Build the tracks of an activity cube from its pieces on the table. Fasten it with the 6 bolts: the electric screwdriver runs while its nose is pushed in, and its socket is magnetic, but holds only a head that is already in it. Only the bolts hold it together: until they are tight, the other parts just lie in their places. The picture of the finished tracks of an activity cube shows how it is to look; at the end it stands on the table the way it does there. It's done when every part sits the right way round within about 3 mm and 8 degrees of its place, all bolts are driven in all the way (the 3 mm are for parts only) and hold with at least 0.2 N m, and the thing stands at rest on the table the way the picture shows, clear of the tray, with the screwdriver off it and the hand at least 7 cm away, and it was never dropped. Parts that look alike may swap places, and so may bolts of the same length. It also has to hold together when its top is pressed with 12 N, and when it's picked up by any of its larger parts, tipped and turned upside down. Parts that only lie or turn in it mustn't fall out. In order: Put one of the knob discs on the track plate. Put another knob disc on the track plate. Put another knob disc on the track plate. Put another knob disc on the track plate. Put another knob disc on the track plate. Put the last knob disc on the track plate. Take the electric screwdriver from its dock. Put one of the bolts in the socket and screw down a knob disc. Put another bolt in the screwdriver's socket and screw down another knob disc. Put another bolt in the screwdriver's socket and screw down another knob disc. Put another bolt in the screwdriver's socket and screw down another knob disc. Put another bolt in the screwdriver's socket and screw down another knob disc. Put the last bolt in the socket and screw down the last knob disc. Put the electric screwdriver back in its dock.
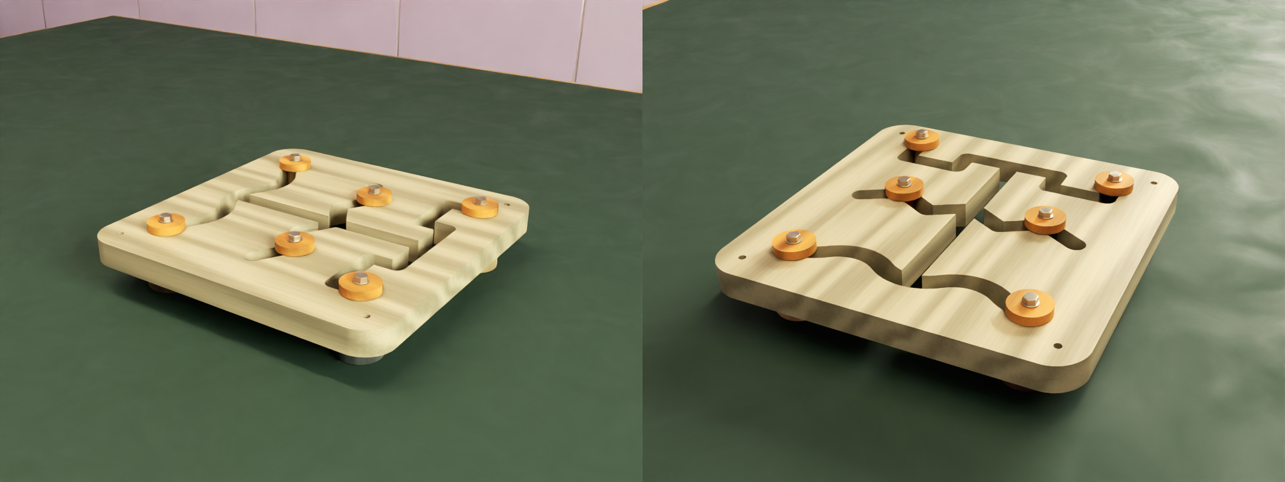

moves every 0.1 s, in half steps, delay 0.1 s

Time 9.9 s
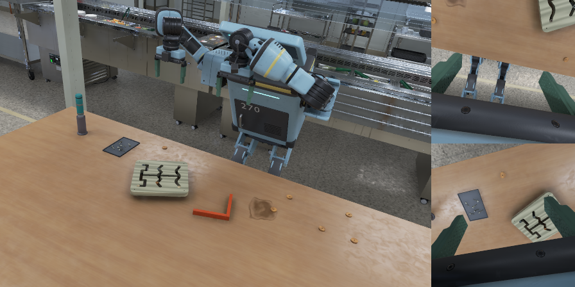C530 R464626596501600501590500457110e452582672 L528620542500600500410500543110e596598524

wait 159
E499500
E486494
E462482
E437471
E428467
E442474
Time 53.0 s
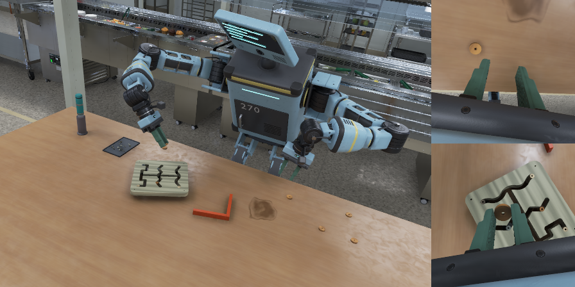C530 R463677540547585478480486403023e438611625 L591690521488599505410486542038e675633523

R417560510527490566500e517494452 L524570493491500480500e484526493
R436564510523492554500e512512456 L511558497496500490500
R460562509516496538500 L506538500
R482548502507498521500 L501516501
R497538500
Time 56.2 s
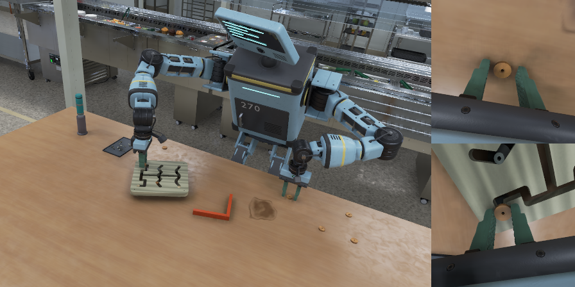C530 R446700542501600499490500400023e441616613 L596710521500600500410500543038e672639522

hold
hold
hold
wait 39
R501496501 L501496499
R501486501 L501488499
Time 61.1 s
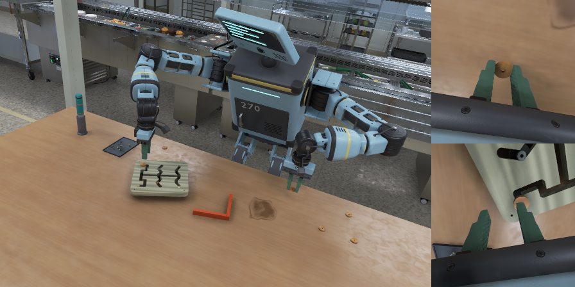C530 R449692554501600499490499400038e437613626 L597695519500600500410500543023e674634523

R526496599 L493406482e493458493
R527498600 L491410477
R530500603e489532599 L490410479
R530504600 L487410482
R527512592 L487410479
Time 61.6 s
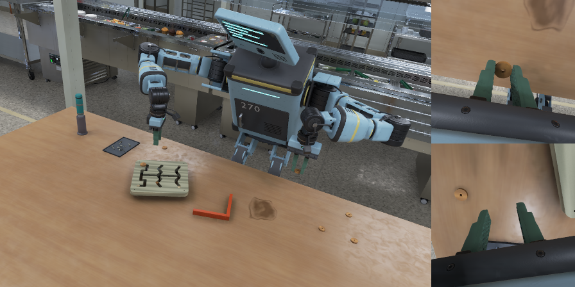C530 R457692581501600499490499400038e433620652 L595670514500600500410500543023e672623521

R524524580 L490412476
R519544558 L491426477
R512554537 L494442480
R506546517 L494460486
R501530504 L496476493
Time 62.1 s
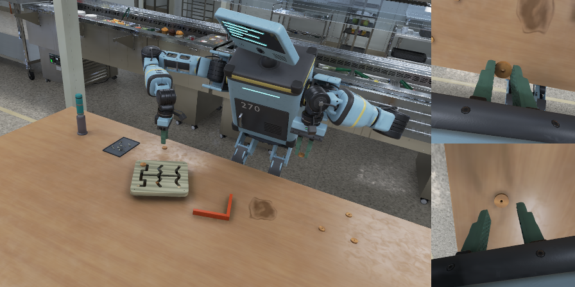C530 R461703595501600499490499400038e434626664 L592651509500600500410500543023e667617519

R500514500 L500490497
hold
hold
hold
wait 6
R500506500
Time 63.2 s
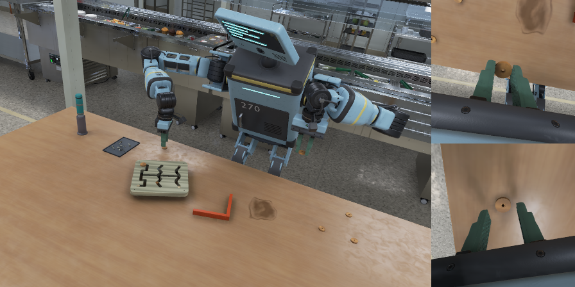C530 R461704595501600499490500400038e434626663 L592650509500600500410500543023e666616519

R500516500
R503524500
R503528500
R503522500
hold
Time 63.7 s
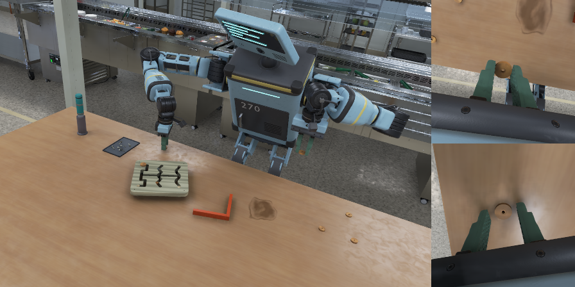C530 R461710595501600500490500400038e434627661 L592650509500600500410500543023e666616519

hold
R500500500500500500477
hold
hold
hold
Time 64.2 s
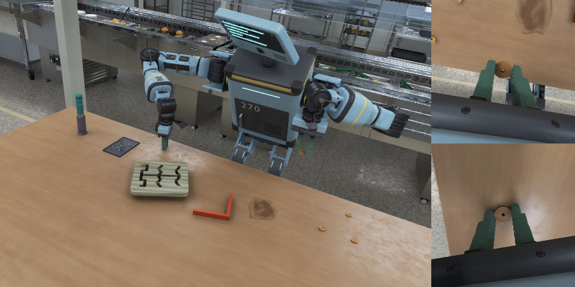C530 R461710595501600499490500400023e434627661 L592650509500600500410500543023e666616519

hold
hold
R500500500500500500490
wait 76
R500492500
R499480499
R499460499
R500440497
R500430497
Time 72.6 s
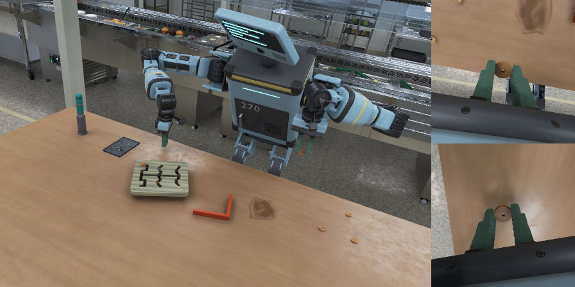C530 R461702594501600499490499400023e434626663 L592650509500600500410500543023e666616519

R499430499
R500444500
R500464500
R499482499
hold
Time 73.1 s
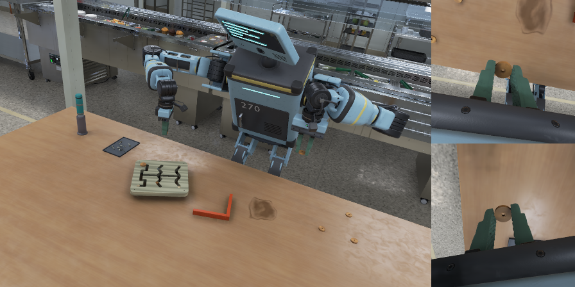C530 R461689594501600500490500400023e435625666 L592650509500600500410500543023e666616519

hold
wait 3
B501497500
B504492500
B507487500
B510481500
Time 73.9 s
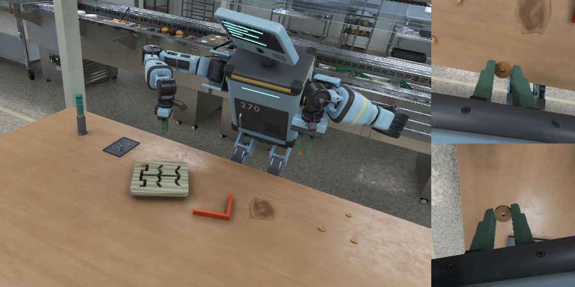C530 R459689594501600499491500400023e431625666 L591650509500600500410500543023e663616519

B512477500
B515473501
B516469501
B517467501
B518465500
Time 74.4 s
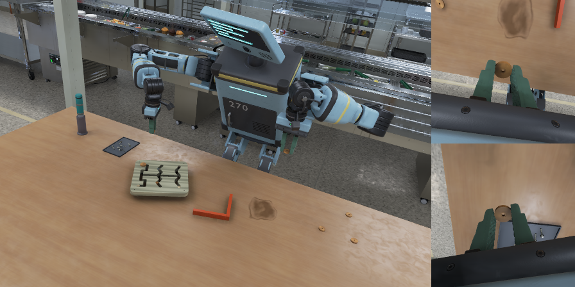C530 R443689593501600500491500400023e414625664 L574650508500600500410500543023e646616518

B519464500
B519464500
B519465501
B518467501
B516469500
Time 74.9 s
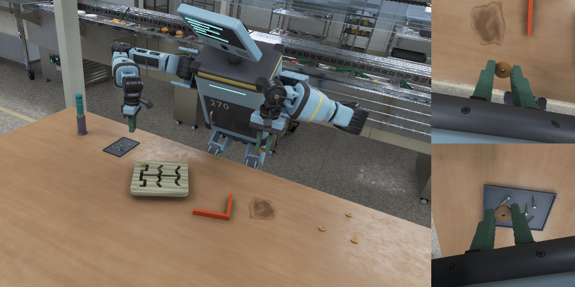C530 R421689592501600499491500400023e392625663 L552650507500600500410500543023e624616517

B514472500
B512477500
B510481501
B507486500
B505491500
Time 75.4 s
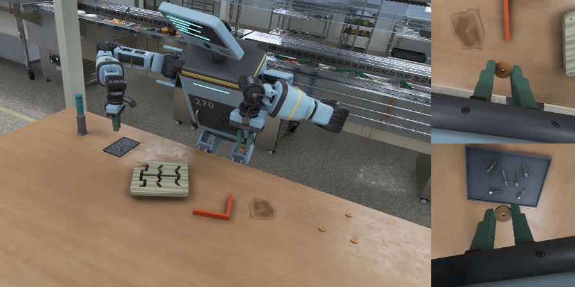C530 R406689591501600500491500400023e379625662 L538650506500600500410500543023e611616517

R501498501
hold
hold
hold
hold
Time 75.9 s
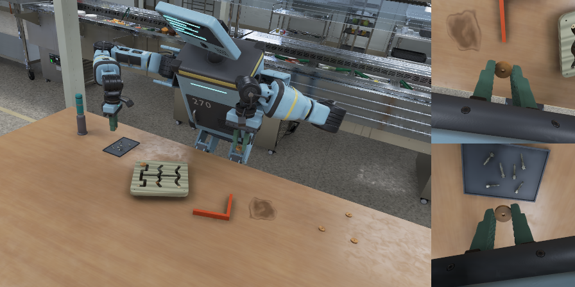C530 R404689591501600500491500400023e378625662 L536650506500600500410500543023e610616517

hold
hold
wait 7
E506500
E527500
E557500
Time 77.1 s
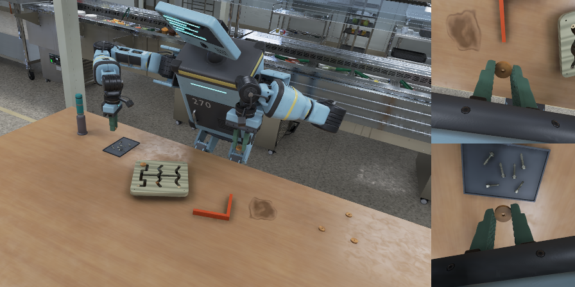C530 R404689591501600500491500400023e378625662 L536650506500600500410500543023e610616517

E584500
E594500
E583500
E554500
hold
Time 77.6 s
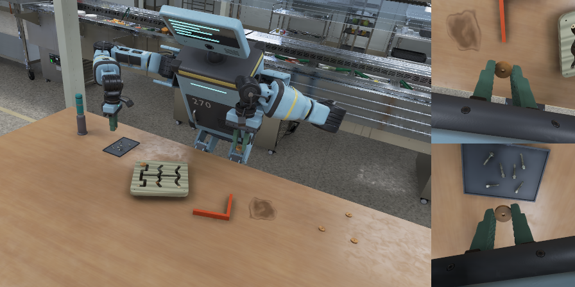C530 R404689591501600500491500400023e378625662 L536650506500600500410500543023e610616517

hold
hold
hold
hold
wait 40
R504490493 L490506501
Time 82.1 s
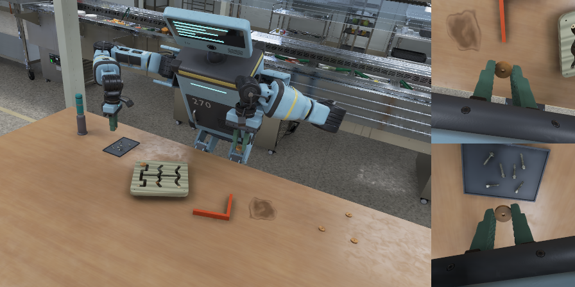C530 R404689591501600500491500400023e378625662 L536650506500600500410500543023e610616517

R508480485 L478516503
R509466476 L457530503
R513454467 L439542504
R519442459 L425554506
R525434453 L419562508
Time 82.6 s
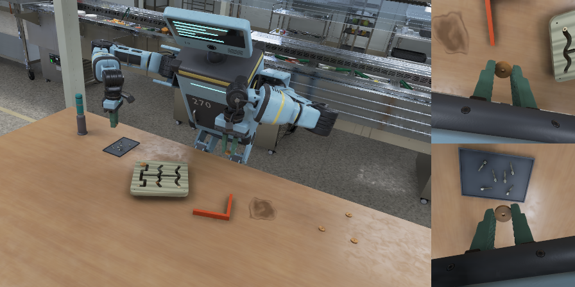C530 R407678584501600499491500400023e377620654 L523659507500600500410500543023e598619512

R527430446 L415564509e425520479
R526430442e507450433 L410566507
R525430446 L410564507
R525432453 L414564507
R523438458 L423562509
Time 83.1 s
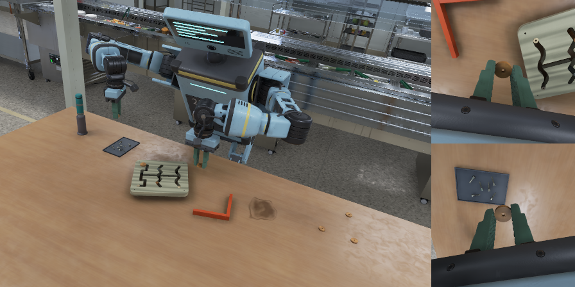C530 R415659569501600500491500400023e378608637 L499677509501600500410500543023e576626508

R517448461 L432564510
R512464471500502500500 L445564506e447526504
R507476481 L458566500
R503488491 L476552497
L493536498
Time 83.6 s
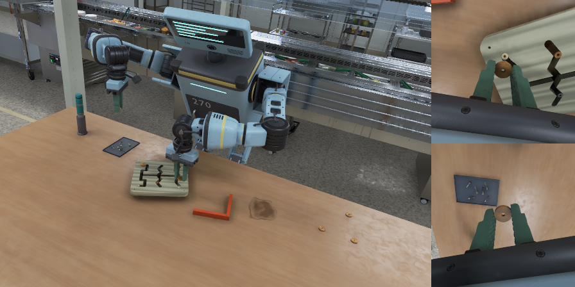C530 R418650563501600500490500400023e381602629 L486694511500600500410500543023e563635509

R500500500 L501516498
L502506499
hold
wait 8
L500502500
L500508500
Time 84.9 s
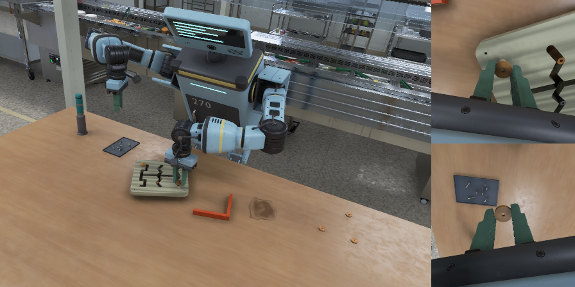C530 R418650563501600500490500400023e381602629 L486696510500600500410500543023e563636509

L500514500
L499514498
L499512498
L499510498
L500508500
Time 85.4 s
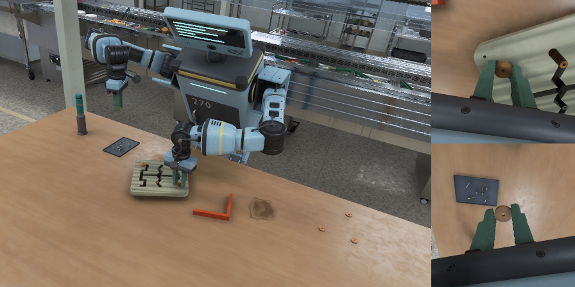C530 R418650562501600500490500400023e381602629 L486699510500600500410500543023e563638509

L500506500
L502504499500500500515
hold
L500500500
hold
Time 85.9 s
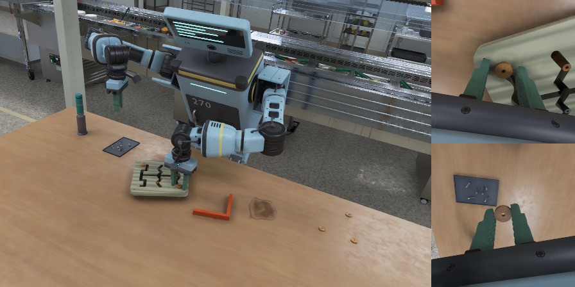C530 R418650562501600500490500400023e381602629 L486700510500600500410500543038e563638509

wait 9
R501502496 L500496500
R508508485 L502484499
R517518472 L510472497
R524528455e515494454 L534464489
R532536442 L561466481e561476494
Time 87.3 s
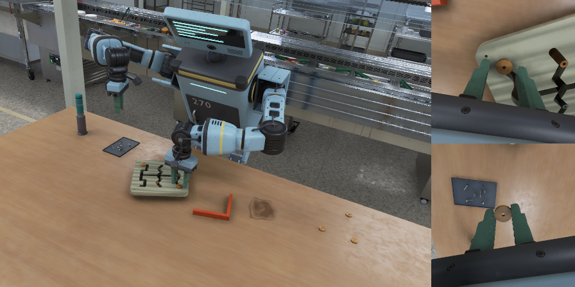C530 R420653558501600500490500400023e383602623 L487696510500600500410500543038e567636508

R540542431 L587480477
R541548423 L601494475
R542554418 L606502476
R542554418 L602500477e597492516
R542554418 L600502480
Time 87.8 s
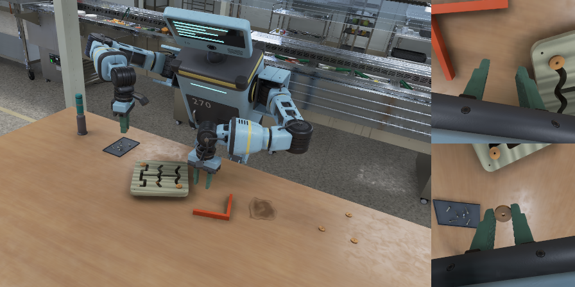C530 R431666538501600500490500400023e392605600 L512692503499600500410500543038e593633510

R542554418 L600500478
R542554420 L601496475
R543554422 L601496473
R540554427 L599500474e577490541
R537558436 L599504474
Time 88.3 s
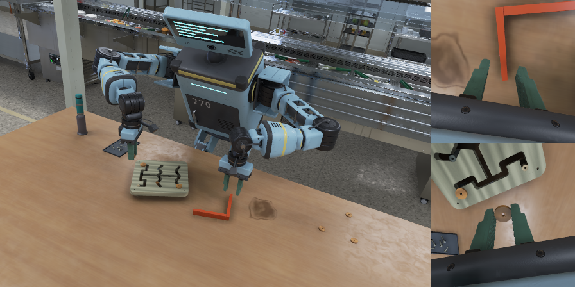C530 R442680517501600500490501400023e407614580 L540692497500600500410500543038e616632520

R529564451 L601502473
R517562468498500501500 L601500475
R505546484 L602498477
R499528496 L604498479
R498512501 L602496479
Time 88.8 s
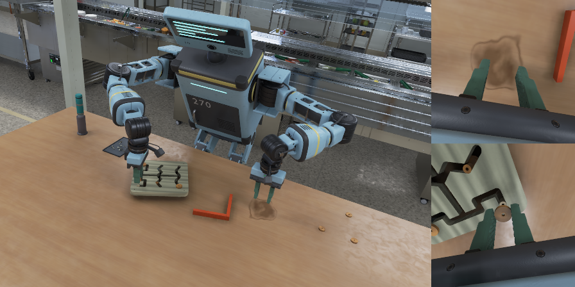C530 R448695507501600500490500400023e415623574 L568692490499600500410500543038e634631534

L604496477
R500500500 L601496475
L599498476
L601500475
L600504478
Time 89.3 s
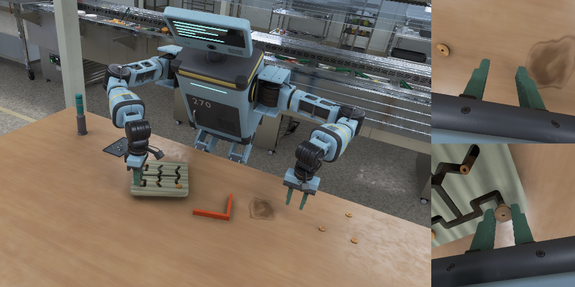C530 R448696507501600499490499400023e415623574 L596691484499600500410499543038e644629546

L594514478
L583526479
L564544483
L541552490
L517544495
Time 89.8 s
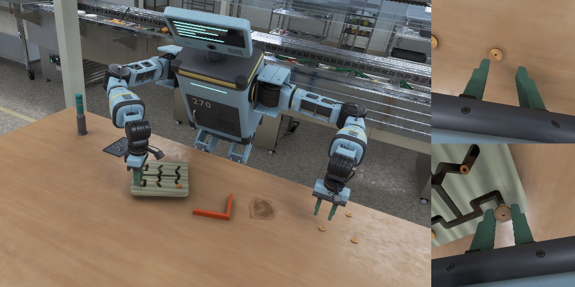C530 R448696507501600499490499400023e415623574 L617699478499600500410499543038e645629549

L504530499
L498514501
hold
hold
hold
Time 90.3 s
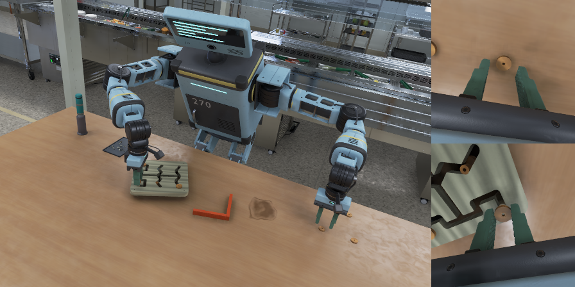C530 R448696507501600499490500400023e415623574 L618704478500600500410500543038e645630548

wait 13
R500502500 L500504500
R500508500 L500512500
R502514499 L498522501
R502516499 L498526501
R500514500 L500524500
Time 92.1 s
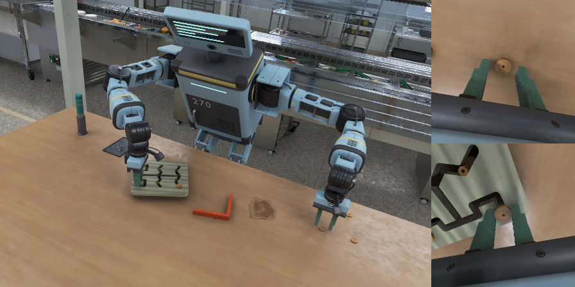C530 R448698507501600499490500400023e415625574 L618708478500600500410500543038e645631548

R500510500
R501506502
R499506502
R498506501
hold
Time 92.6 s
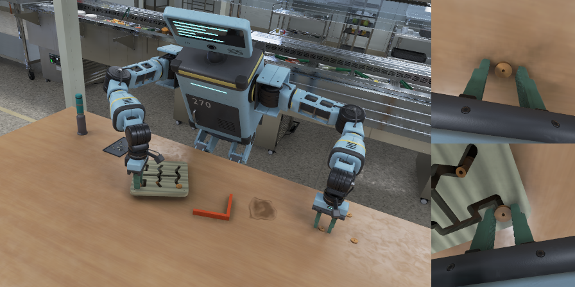C530 R448700507501600499490500400023e415626574 L618710478500600500410500543038e644631547

hold
R500502500500500500515 L500502500500500500477
hold
L500500500
hold
hold
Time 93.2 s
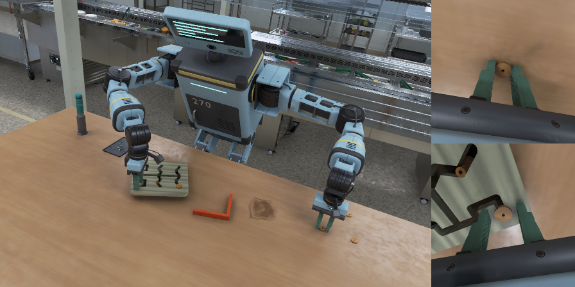C530 R448700507501600499490500400038e415626574 L618710478500600500410500543023e644631547

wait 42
R500498500 L500496500
R498486501 L500486500
R495470506 L501470502
R486450521 L497446505
R476438539 L485434511
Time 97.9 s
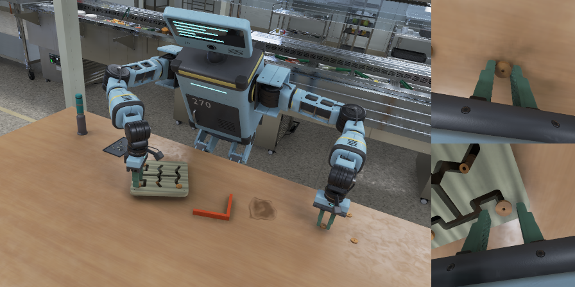C530 R446694509501600499490500400038e412622576 L618703479500600500410500543023e646630549

R464434555 L455436522
R460440569 L428454532
R460444575 L416474538
R461444577e448460568 L410488542
R460440575 L407494545e490504482
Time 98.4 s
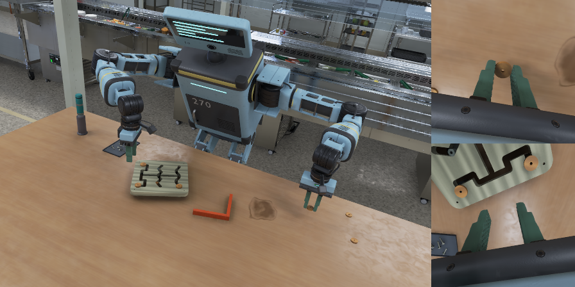C530 R436678527501600499490499400038e397611592 L600692487500600499410500543023e646629550

R461438577e454468575 L406492548
R460434575 L406494548
R457444578 L408500549
R456438574 L407494545
R456444574 L405494546e462508451
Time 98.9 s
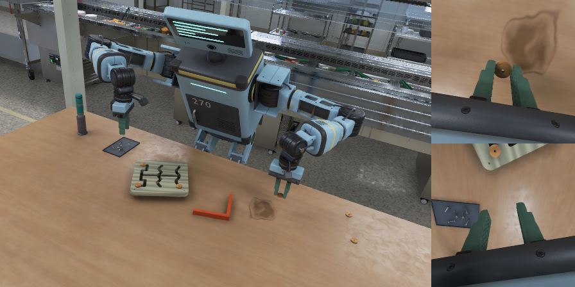C530 R425661548501600499490499400038e385604614 L574691500500600500410500543023e640631541

R461452564 L405494546
R469460556 L408494547
R479470542 L412496548
R488478531 L412496546e434508443
R494490514e498494515 L407496545
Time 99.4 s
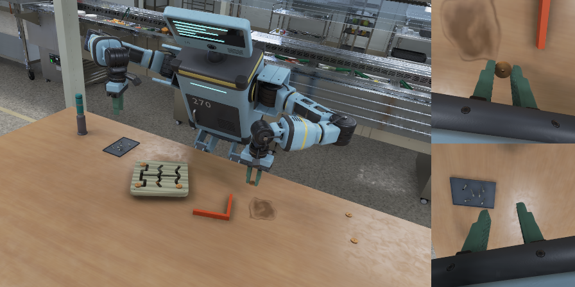C530 R418651562501600499490499400038e381604628 L549689513500600500410500543023e626634526

L405496544
L405496546
R500502500 L410496548
L409494545
L408496541
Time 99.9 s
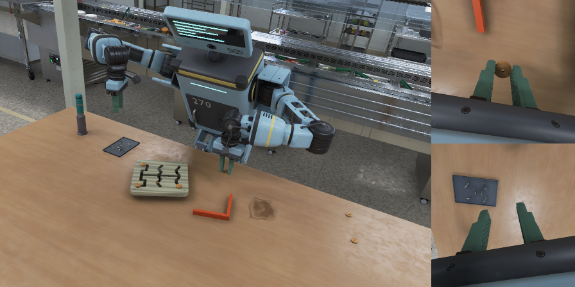C530 R417650562501600499490500400038e381603629 L524688525500600500410500543023e600636513

L410496540
L410496540
L407496543e388500488
L405498544
L408502543
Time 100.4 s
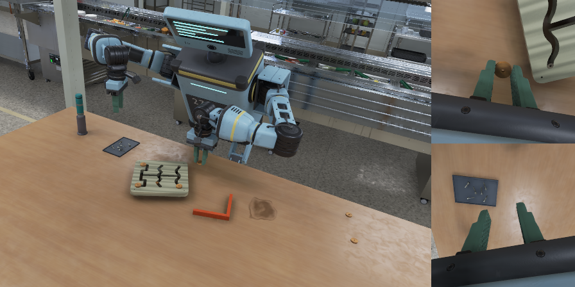C530 R417651562501600500490500400038e381603629 L498687537501600500410501543023e570638508

L413508537
L433526533
L453538525
L477538515
L495530506
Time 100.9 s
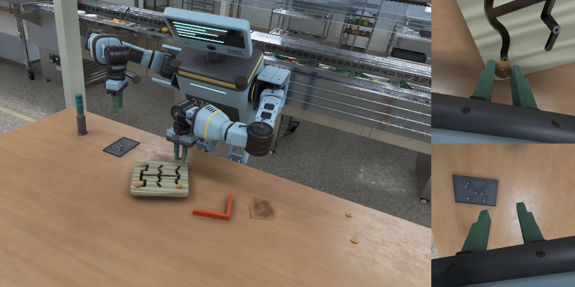C530 R417650562501600499490500400038e381603629 L482694545500600500410501543023e552642512

hold
L502504499
hold
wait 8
L499504498
L499510498e500498500
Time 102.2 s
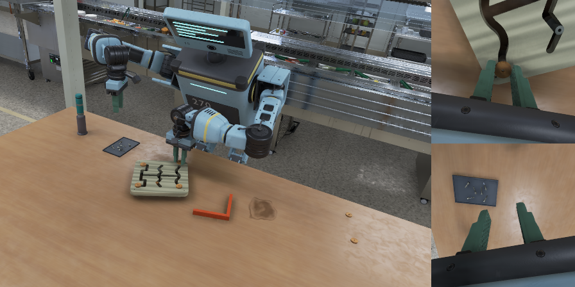C530 R417650562501600499490500400038e381603629 L483696545500600500410500543023e552644512

L499514498
L499512498
L500510500
L502508499
L502506499
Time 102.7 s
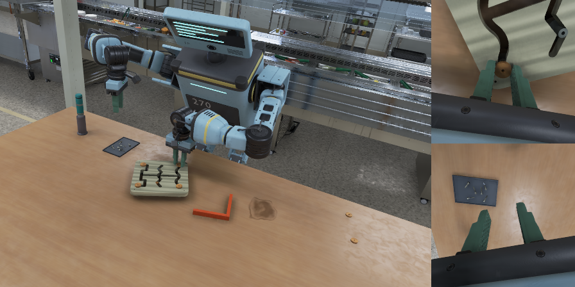C530 R417650562501600499490500400038e381603629 L483699545500600500410500543023e553644512

L502506499500500500515
hold
hold
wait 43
E506500
E525500
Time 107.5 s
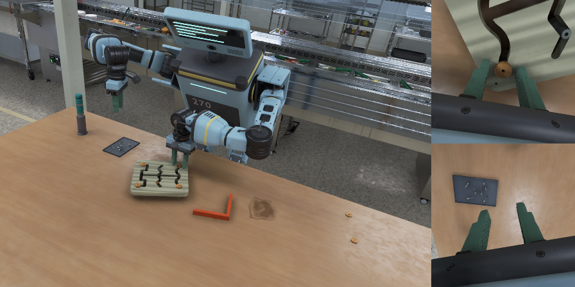C530 R417650562501600499490500400038e381603629 L483700544500600500410500543038e553645512

E549500
E565500
E560500
hold
hold
